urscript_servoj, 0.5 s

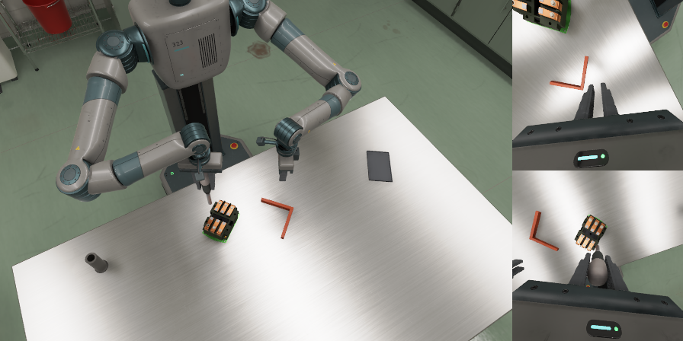R joints 75 38 -73 124 -97 103 113, 495 -158 235, 1 -1 -100, -50 -87 0, 34. L joints 64 30 -70 111 70 -103 136, 545 117 152, 0 0 -100, -88 48 -1, 17. Torso joints 755. Base. Camera 1089 -296 1293, -46 25 -85, 48 88 0
servoj([1.3005, 0.6681, -1.2719, 2.1625, -1.6942, 1.7962, 1.9694]) # right
rq_move(187) # right
servoj([1.1119, 0.5257, -1.2268, 1.9301, 1.2271, -1.7895, 2.3698]) # left
rq_move(222) # left
set_torso([0.755])
set_base([0.000, 0.000, 0.0000])

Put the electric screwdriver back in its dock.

servoj([1.3159, 0.9953, -1.2392, 2.1881, -1.6285, 1.7439, 1.6872]) # right
rq_move(207) # right
servoj([1.1157, 0.5252, -1.2245, 1.9313, 1.2320, -1.7935, 2.3715]) # left
set_torso([0.751])
set_base([0.000, 0.000, -0.0002])
